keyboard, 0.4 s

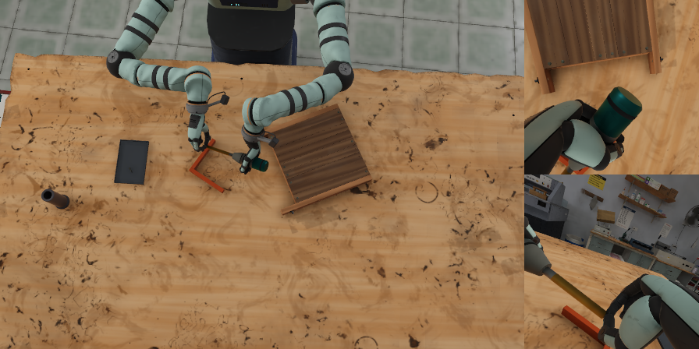R -164 1343 432, 27 88 -38, -48 -22 -85, 0, tips 14 33 90, 16 44 92, 6 36 58. L -46 1314 352, -44 38 -81, -25 -92 -30, 0, tips 12 -35 102, 19 -44 103, 4 -38 100. Base. Camera 1466, 1 97 25, 100 -1 0

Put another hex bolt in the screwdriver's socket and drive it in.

R> f1 k1 q1 l2
